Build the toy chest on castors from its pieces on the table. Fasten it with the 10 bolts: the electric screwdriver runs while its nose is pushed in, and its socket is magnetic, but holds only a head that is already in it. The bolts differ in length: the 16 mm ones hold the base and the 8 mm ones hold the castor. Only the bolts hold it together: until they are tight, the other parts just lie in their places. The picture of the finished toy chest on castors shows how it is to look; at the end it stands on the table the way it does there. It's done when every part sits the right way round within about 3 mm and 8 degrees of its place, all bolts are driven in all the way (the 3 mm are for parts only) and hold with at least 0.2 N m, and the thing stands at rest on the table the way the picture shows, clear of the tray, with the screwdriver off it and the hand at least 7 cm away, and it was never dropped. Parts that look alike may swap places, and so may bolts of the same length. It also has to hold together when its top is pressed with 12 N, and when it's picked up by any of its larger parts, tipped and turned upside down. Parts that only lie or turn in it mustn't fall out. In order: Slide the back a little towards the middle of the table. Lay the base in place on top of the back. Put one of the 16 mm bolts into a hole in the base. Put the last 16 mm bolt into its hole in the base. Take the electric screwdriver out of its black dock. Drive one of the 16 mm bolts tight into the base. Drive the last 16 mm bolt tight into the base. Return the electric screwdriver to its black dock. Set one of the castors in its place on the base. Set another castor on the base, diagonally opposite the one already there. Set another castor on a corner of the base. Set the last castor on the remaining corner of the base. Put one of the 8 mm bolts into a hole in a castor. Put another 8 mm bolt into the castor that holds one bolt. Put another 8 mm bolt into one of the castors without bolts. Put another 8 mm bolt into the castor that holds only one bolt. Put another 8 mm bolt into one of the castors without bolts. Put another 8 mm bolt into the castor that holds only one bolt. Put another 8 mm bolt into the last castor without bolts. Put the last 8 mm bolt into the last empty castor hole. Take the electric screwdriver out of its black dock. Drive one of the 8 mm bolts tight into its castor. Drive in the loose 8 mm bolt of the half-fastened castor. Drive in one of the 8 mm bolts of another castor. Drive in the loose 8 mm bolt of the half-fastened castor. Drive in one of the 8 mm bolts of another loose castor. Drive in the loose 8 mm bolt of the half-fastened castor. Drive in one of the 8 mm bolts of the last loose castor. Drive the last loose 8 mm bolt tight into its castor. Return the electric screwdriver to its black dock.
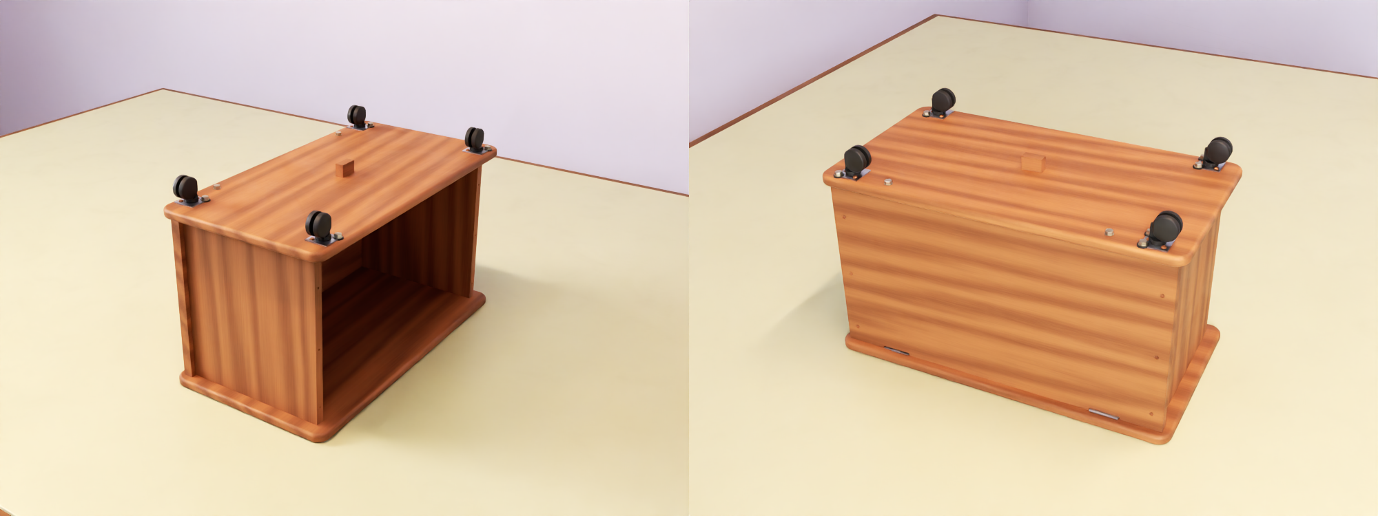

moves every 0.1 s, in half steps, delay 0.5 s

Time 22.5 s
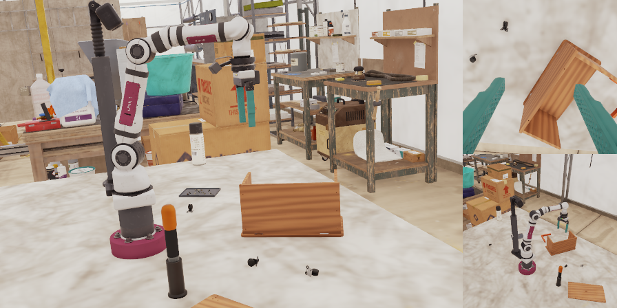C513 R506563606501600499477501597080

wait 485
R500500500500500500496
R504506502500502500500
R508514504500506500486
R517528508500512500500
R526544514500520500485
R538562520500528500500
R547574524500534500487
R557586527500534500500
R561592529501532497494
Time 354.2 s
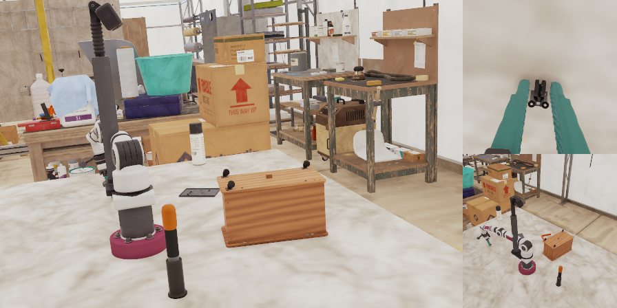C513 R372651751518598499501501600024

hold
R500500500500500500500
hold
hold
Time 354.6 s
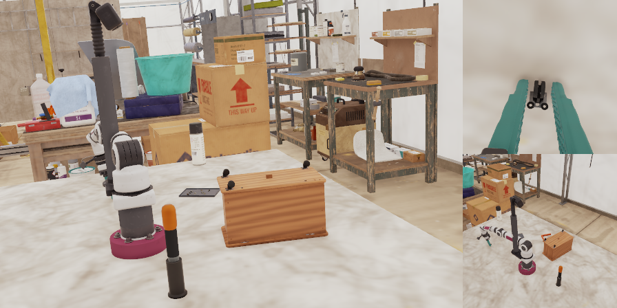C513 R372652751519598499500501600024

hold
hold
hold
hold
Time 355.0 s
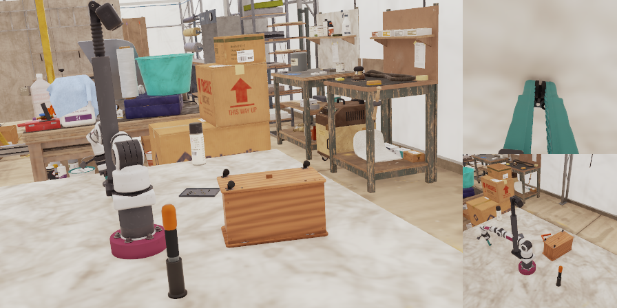C513 R372652751518598499501501600011

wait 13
R500496500
R500492500
R504482499
R509474499
R521464498
R535456498
R554450498
R574444496
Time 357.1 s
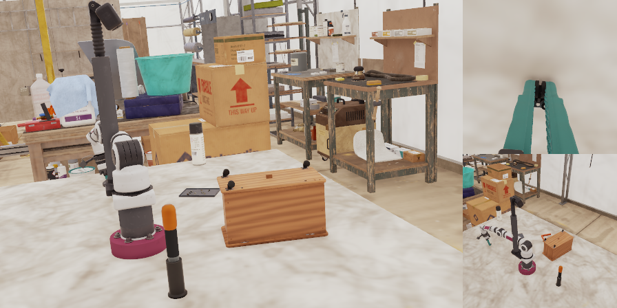C513 R372651751518598499501501600011

R586444492
R597446490
R602448487
R603448484
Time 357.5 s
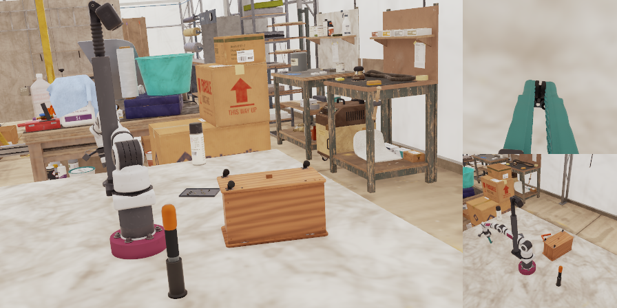C513 R377643751518598500500500600011

R602448480
R604452478
R603454474
R605454470
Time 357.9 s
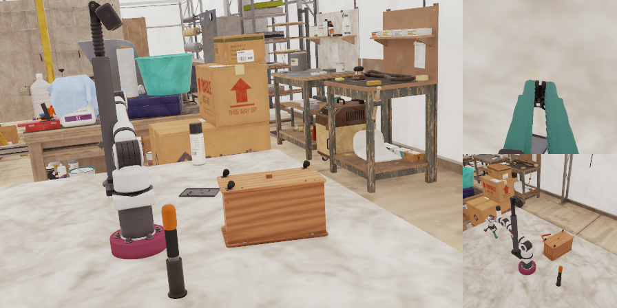C513 R395631750518598500500500600011

R603456467
R604458464
R602460462
R600460462499502498500
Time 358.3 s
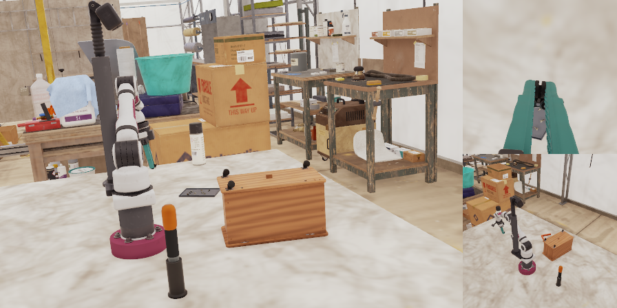C513 R416621746518598500500500600011

R599464460502510499500
R599470457506518501500
R597474454509528503500
R592474455512538504500
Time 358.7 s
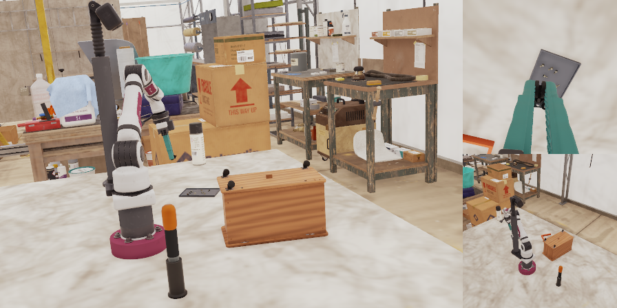C513 R437612739518598500500500600011

R590474451516548506500
R591476449520556508500
R590478447522560507500
R588478445522562507500
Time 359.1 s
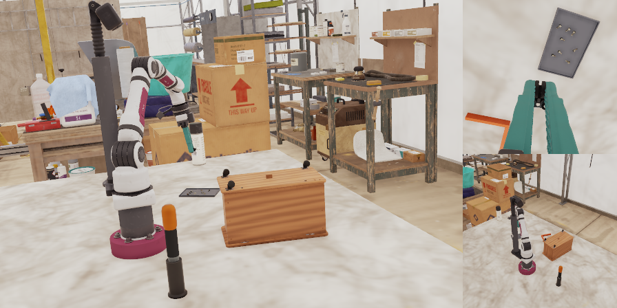C513 R458605730516599502509497600011

R587478444523562506500
R585478440525562505500
R583482437525562505500
R581488434525562505500
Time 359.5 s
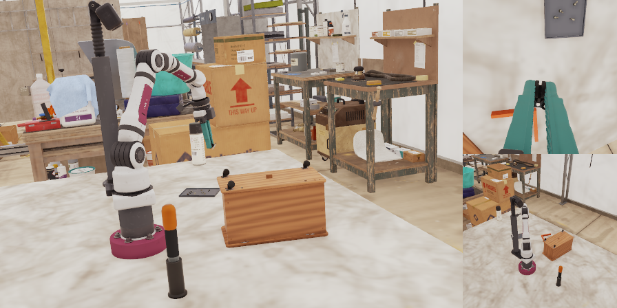C513 R476600720512599510543486589011

R582490428526562502500
R583490423524562500500
R582492421524562500500
R579492420526562499500
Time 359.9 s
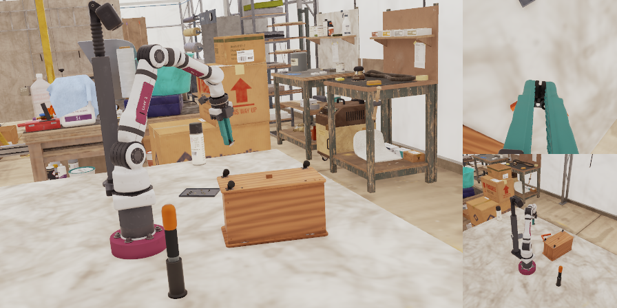C513 R494596708514597522577476559011

R576494420528562498500
R577496417528562498500
R574500414527560497500
R574502409527560494500
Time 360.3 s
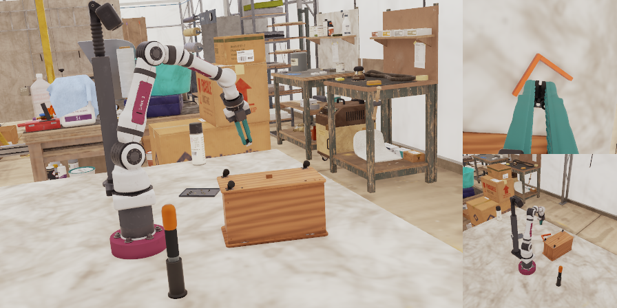C513 R510594693523592532594471516011

R570504407526558492500
R566502408526556492500
R559502412524552493500
R553502414522548493500
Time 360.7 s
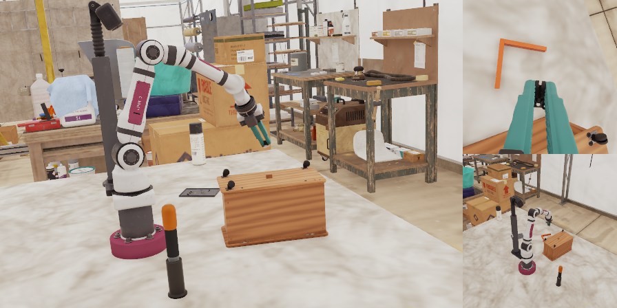C513 R526593676538585537591473469011

R546504421519542492500
R539504425518538490500
R535504430515536490500
R534502432513532491500
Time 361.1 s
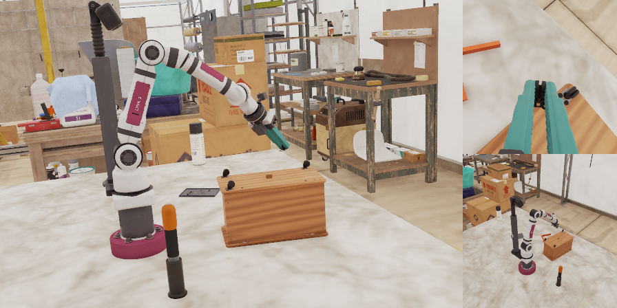C513 R539593658555576535571480432011

R532502433513532491500
R531504431515532490500
R529508432515530490500
R526512439513528491500
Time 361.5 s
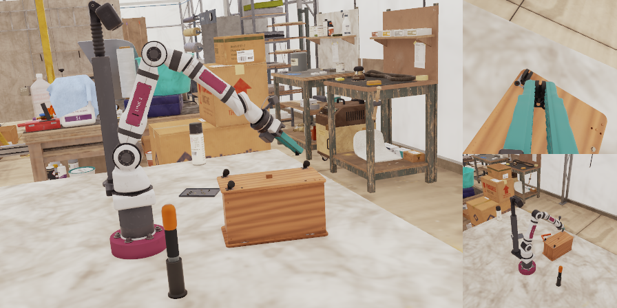C513 R548594642568568528547488413011

R521516449509522492500
R518516459506518494500
R511516473504510495500
R504514488
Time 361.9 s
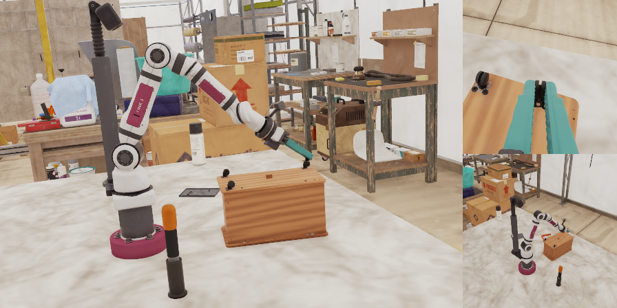C513 R553595630576562520529495405011

R499508496500502500500
R500502500
hold
hold
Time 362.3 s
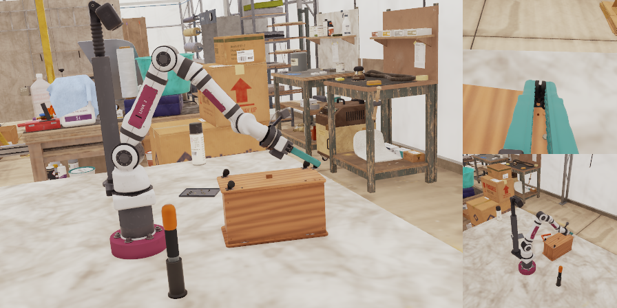C513 R557598619581557512514501401011

R500500500
hold
hold
hold
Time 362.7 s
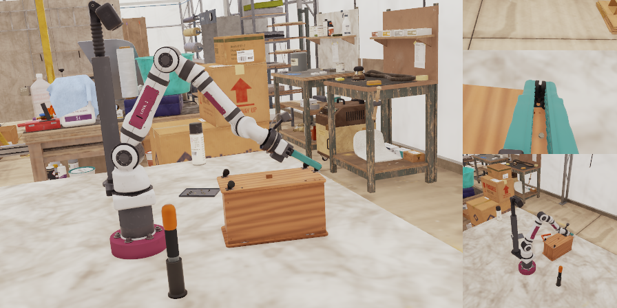C513 R558600617582556510511502401011

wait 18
R500502500
R502506499
R502508499501500502500
R501510497
R499514496501502502500
R499516496501502502500
R501514497
R502512499
R502510499
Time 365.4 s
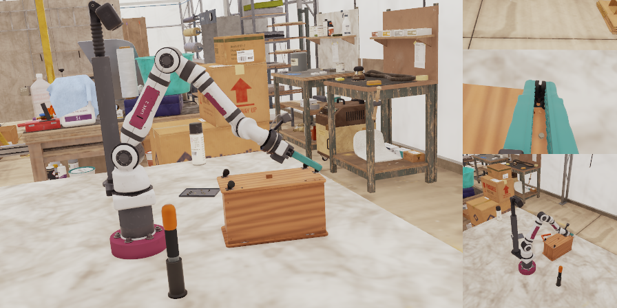C513 R558601617582556511511502401011

R499508498501500502500
R497506499
R497504499
R500504500
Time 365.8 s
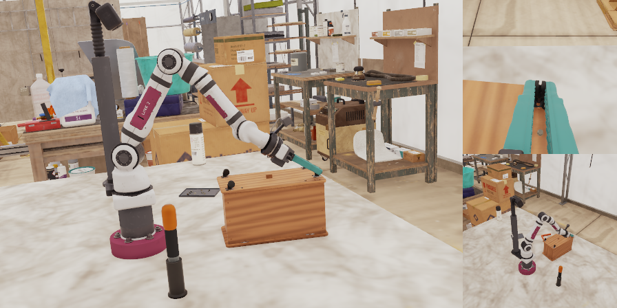C513 R558603617581557510511503401011

hold
hold
hold
hold
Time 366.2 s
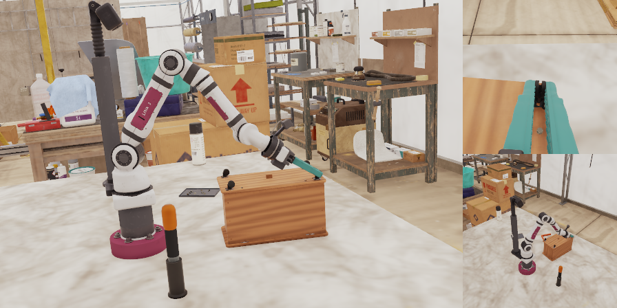C513 R558605616581558511511503401011

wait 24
R500500500500500500515
R498500501500500500511
hold
hold
hold
hold
hold
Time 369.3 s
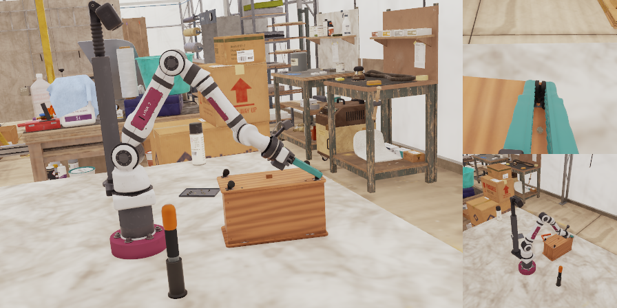C513 R558606616581558510511503401011

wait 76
R500498500
R499496498
R496490498
R492482498
R487474502500498500500
R480470509500494500500
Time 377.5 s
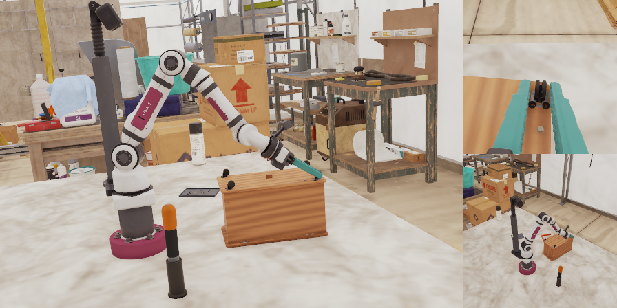C513 R558606616581558510511503401022

R473468521500488500500
R466470535502478499500
R459474554502468499500
R453480573503458498500
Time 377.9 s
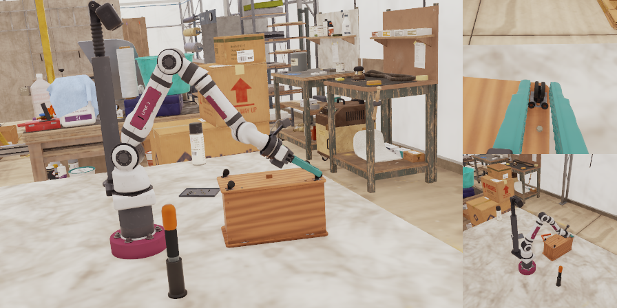C513 R557604616581558510510503401022

R447484589503450498500
R440488601503442498500
R434490607505438497500
R431494609506436498500
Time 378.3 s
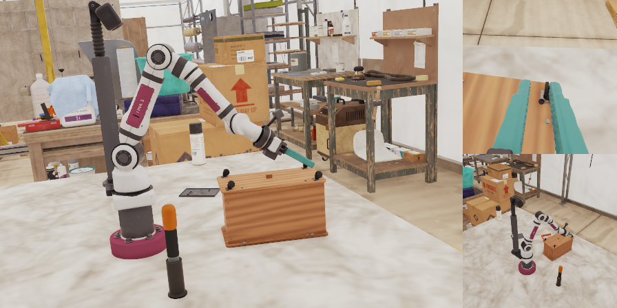C513 R552597620580557517519503402022

R429496606506434498500
R428498604508434497500
R426500601508434497500
R426504598508434497500
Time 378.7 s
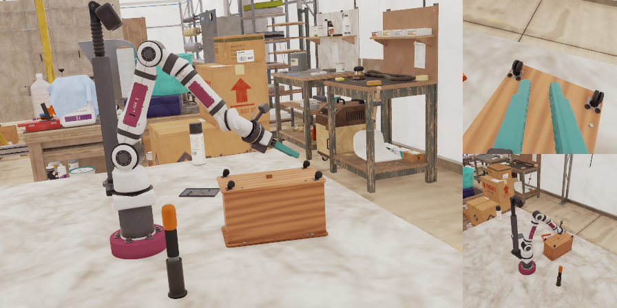C513 R541593637571555543549504413022

R426508598508434497500
R423514597511436498500
R422518596512438499500
R422522591510438501500
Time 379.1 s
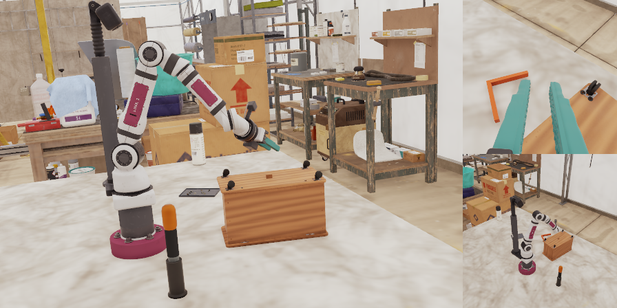C513 R526592659547552571582505443022

R425528589509440499500
R430534586509446499500
R433538584510454501500
R435542582508464502500
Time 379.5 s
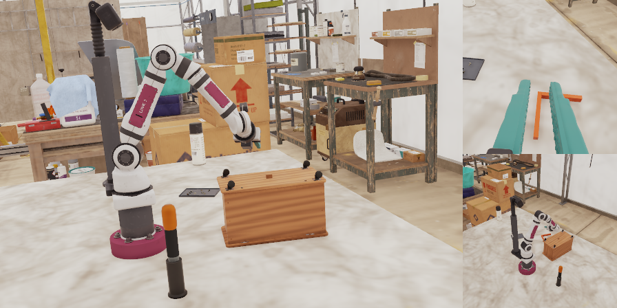C513 R511594680512548587599504484022

R438548583506474501500
R442552582504484499500
R445556583
R449560578502498499500
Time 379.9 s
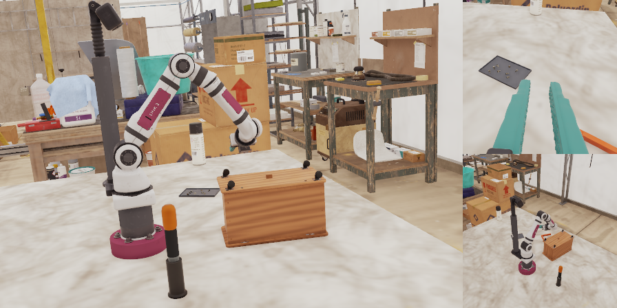C513 R495599698476543587597504525022

R451566574
R452570571
R452574571
R454574572
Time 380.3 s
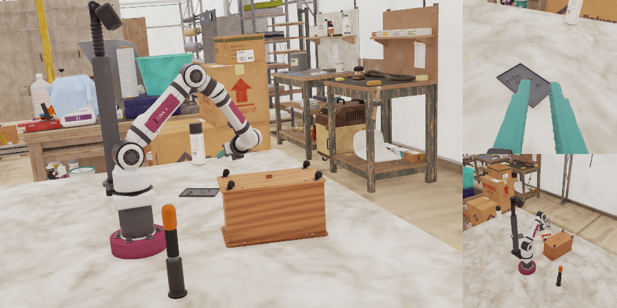C513 R483607713459540582590503543022

R456574568
R463572559
R469566550
R475558538
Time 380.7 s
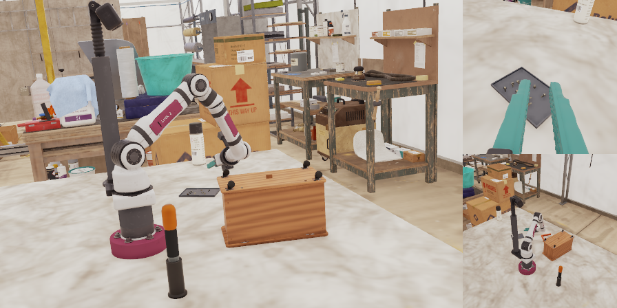C513 R473620729457539581589503546022

R482544527
R491530516
R497518509
hold
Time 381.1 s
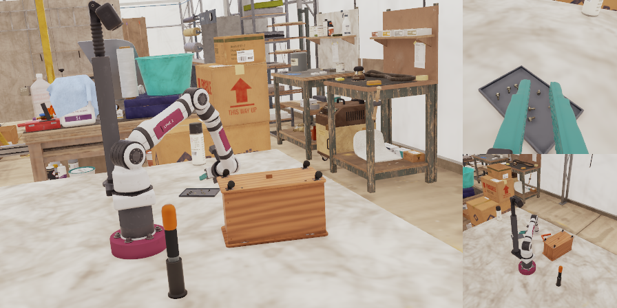C513 R462637745457539581589503546022

hold
hold
hold
hold
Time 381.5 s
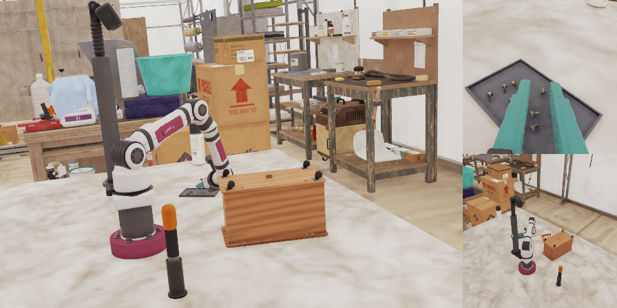C513 R458646751457539582589503546022

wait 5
R500500500500500500503
hold
R499502503500500500495
R500504507
R501506509500500500488
R501508509
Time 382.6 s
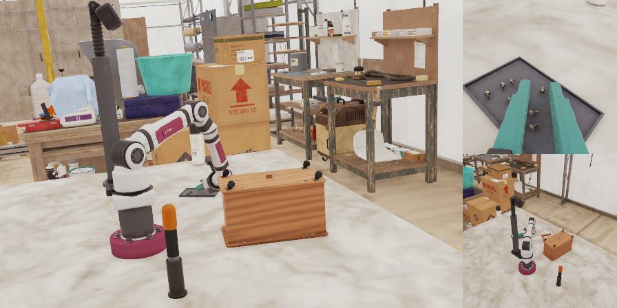C513 R458647751458539582589502545022

R498508508500502500500
R498508508
R500508507
R499506506
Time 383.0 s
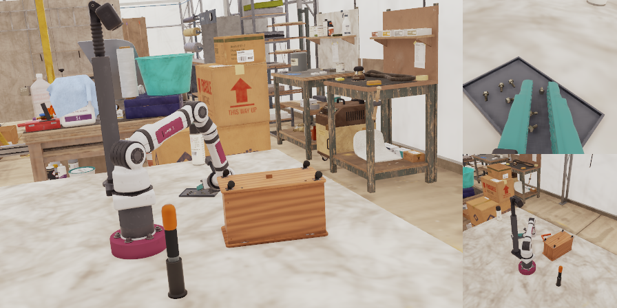C513 R458648752458539582589502545013

R498504504500500500503
hold
hold
R499504498497500499496
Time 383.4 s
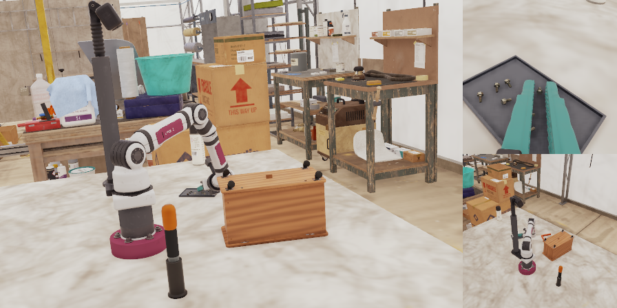C513 R458649754458539582589502545013

hold
hold
R500504500500500500500
hold
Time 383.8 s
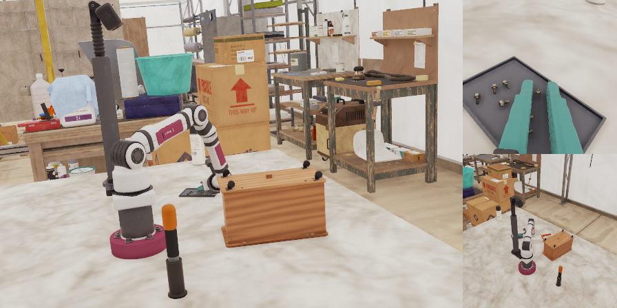C513 R458650755458538582590502545016

hold
hold
hold
hold
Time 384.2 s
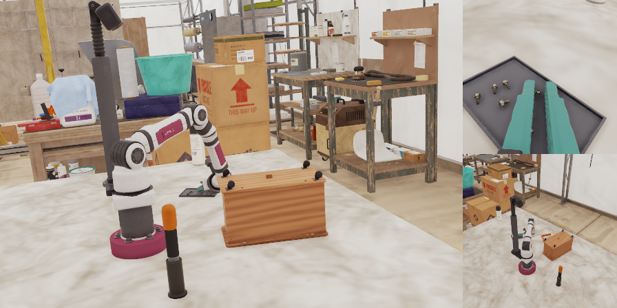C513 R458650755458539582590503544012

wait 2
R499504498
hold
R501502497
R499500496
hold
R499498498
hold
R500500500
R500502500500500500497
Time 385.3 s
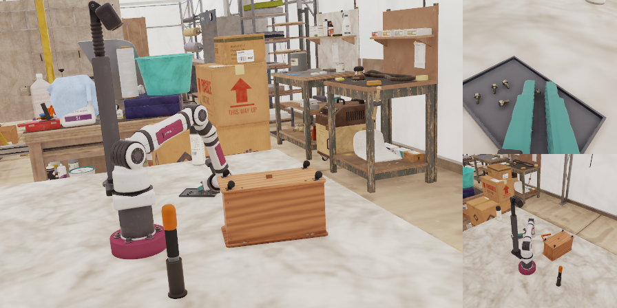C513 R458650754458539582590503544012

hold
R500500500500500500506
R500500500500500500490
hold
hold
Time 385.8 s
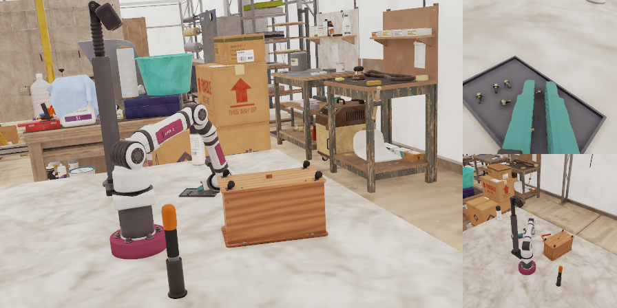C513 R458649754458539582590503544012

hold
hold
hold
hold
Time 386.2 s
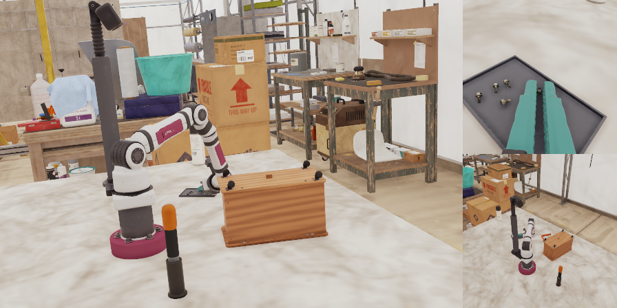C513 R458650754458539582590503544008

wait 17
R500498500
R500494500
R502486499
R503476493498498497500
R504462485494498494500
R504452473489498491500
R506440462486496486500
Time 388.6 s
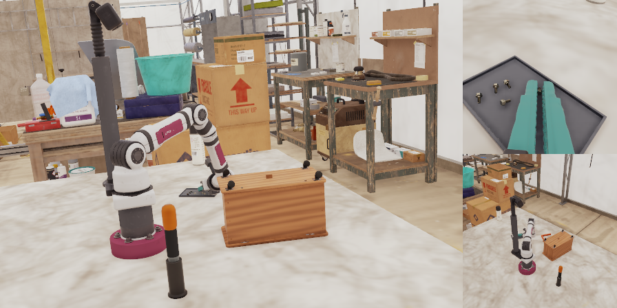C513 R458649754458539582590503544006

R511430449478494478500
R515424437473494475500
R517424428469492472500
R518428423465490470500
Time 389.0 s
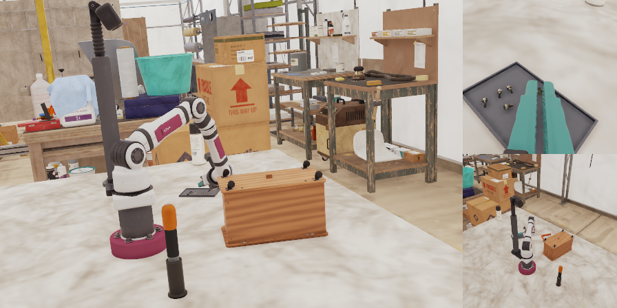C513 R459643752459543581589501545006

R519434417463488470500
R518438413463488470500
R519442410460488469500
R522448408459486467500
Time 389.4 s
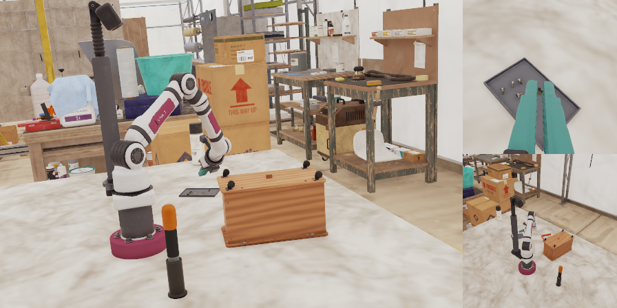C513 R462629740465560572588494547006

R526452406455484470500
R527456400453484469500
R529460393450484469500
R529464386451484470500
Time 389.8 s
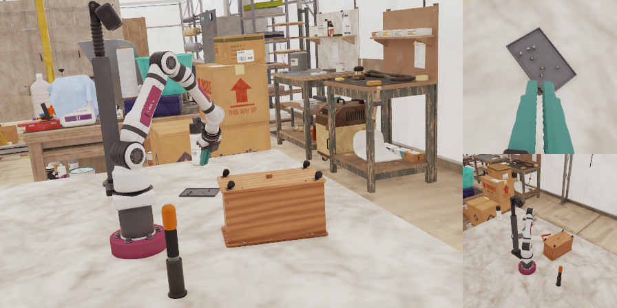C513 R466615723476582553582488556006

R532470382454486475500
R529476382462488480500
R528478380471492486500
R526482381480496492500
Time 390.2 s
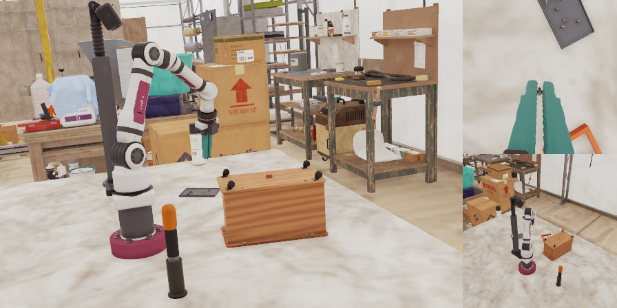C513 R470607705490595528574488566006

R524488385488498496500
R521496395
R517506411
R515514429
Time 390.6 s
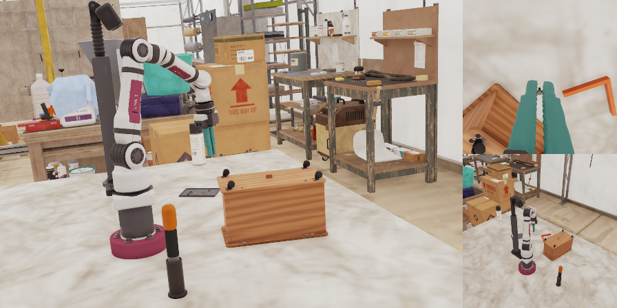C513 R477599679508600498564496576006

R511518449
R509518467
R503516483
R501512494
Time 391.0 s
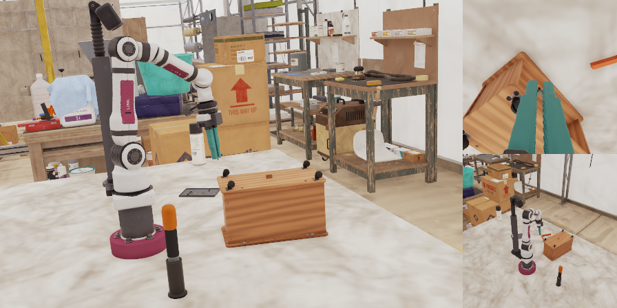C513 R482598656510599493563499577006

hold
hold
hold
hold
